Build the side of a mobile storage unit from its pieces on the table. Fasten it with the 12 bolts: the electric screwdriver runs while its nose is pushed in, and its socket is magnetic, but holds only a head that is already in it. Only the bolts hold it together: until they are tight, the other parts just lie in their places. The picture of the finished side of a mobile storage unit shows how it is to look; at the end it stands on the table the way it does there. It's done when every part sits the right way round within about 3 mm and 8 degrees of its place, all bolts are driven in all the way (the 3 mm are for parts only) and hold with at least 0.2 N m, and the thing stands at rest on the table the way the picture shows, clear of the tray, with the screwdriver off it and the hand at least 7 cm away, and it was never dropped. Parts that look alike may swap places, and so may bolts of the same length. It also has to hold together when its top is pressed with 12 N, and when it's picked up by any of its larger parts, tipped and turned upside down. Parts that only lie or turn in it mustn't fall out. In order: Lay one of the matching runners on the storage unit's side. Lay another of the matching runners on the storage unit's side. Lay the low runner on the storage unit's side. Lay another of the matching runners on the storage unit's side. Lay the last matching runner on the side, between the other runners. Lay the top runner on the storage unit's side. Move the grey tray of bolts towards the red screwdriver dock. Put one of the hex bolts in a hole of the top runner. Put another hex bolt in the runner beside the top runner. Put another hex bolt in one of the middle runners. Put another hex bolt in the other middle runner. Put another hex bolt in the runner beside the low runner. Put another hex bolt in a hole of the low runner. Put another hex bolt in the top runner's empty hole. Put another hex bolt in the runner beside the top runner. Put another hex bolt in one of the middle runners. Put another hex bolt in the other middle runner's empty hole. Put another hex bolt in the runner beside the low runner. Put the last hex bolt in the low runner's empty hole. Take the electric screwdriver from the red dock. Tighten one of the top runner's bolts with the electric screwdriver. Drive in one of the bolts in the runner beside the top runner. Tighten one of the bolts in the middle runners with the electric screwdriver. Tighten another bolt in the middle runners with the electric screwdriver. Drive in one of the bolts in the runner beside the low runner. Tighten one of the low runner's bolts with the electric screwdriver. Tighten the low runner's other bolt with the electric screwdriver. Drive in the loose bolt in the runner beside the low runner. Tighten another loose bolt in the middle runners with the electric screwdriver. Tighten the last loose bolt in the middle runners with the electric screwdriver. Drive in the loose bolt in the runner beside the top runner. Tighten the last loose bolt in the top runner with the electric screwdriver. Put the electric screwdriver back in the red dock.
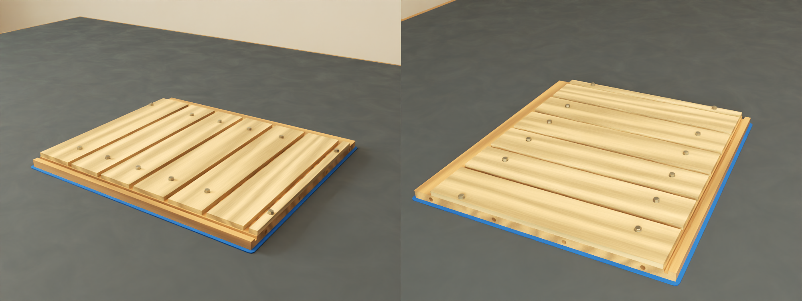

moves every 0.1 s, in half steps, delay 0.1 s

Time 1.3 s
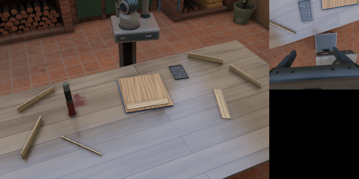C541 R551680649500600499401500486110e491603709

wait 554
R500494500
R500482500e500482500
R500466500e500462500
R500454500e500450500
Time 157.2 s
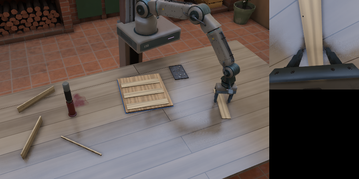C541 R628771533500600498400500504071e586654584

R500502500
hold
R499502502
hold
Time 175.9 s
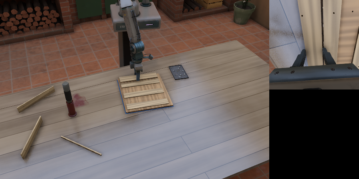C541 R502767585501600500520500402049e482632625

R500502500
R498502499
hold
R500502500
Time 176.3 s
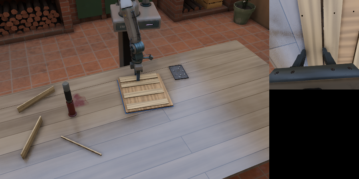C541 R502768585501600500520500402049e482632625

hold
hold
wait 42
R500500500500500500514
R500500500500500500508
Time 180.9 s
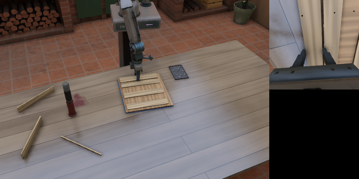C541 R502768585501600500520500402052e482632625

hold
hold
hold
hold
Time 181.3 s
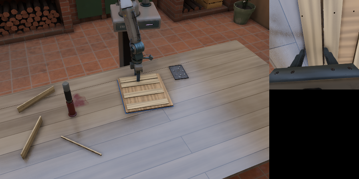C541 R502768585501600500520500402057e482633625

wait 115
R500496500
R500490503
R502474504
R502454501
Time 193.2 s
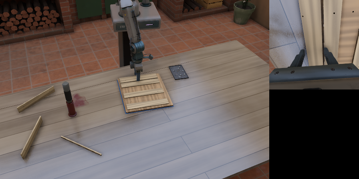C541 R502765586501600500520500402057e482630626

R500434500
R498418499
R496410499
R497406500
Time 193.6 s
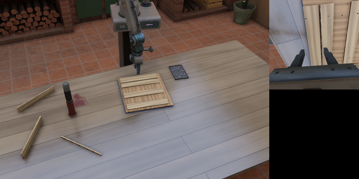C541 R502748585501600500520499402057e479619633

R500404497
R502406494
R500420497
R497434500
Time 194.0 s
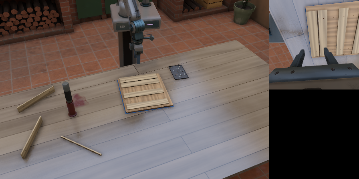C541 R502728585501600500520499402057e476607643

R500456500
R500476500
hold
hold
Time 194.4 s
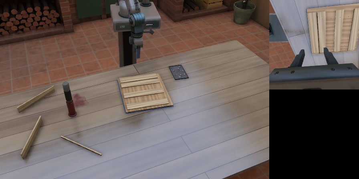C541 R502722585501600500520500402057e476604646

hold
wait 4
R498500499 B500500496
R488500499500502500500 B500500486
R471500497500506500500 B500500472
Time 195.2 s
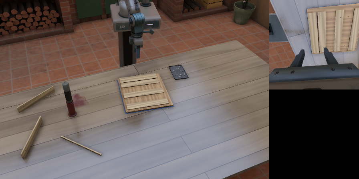C541 R501722585501600500519500402057e474604646

R453498497501510498500 B500500458
R445498498501512498500 B500500447
R447500502500510500500 B500500439
R455500505500508500500 B500500433
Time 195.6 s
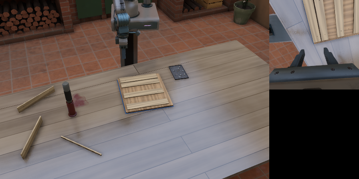C541 R472722585501600500499500400057e458604651

R464500506500508500500 B500500427
R471500507500506500500 B500500424
R479500505500504500500 B500500423
R489500505 B500500424
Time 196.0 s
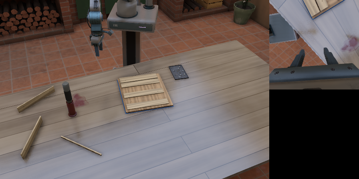C541 R434722594501600500472500404057e440604661

R499500502 B500500428
R508500496499498502500 B500500434
R520500489499496502500 B500500443
R527500485500494500500 B500500453
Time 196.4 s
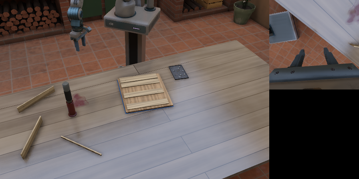C541 R408722607501600499453500412057e428604671

R532500478500492500500 B500500465
R538500473500490500500 B500500477
R542500471500490500500 B500500489
R544500472500490500500 B504500498
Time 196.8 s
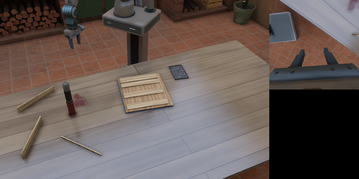C541 R404722610501600499450500413057e426604672

R537500475500492500500 B513500501
R524500480500494500500 B525500501
R511502488 B535500501
B544500501
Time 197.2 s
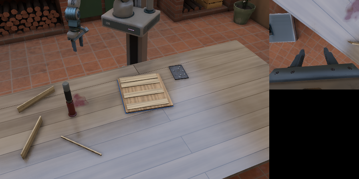C541 R408722599501600499455499411057e424604661

R500500500 B552500501
B559500500
B563500500
B566500500
